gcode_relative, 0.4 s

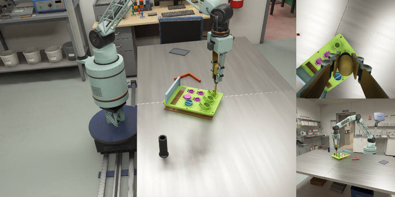R -43 -893 964, 0 0 -100, -64 -77 -1, 34. Base. Camera -1257 -1310 1708, 66 49 -57, 55 -83 -9

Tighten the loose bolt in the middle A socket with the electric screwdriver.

G91 G1 X-2.2 Y1.1 Z-5.8 A0.0 B0.0 C0.0 S24.5
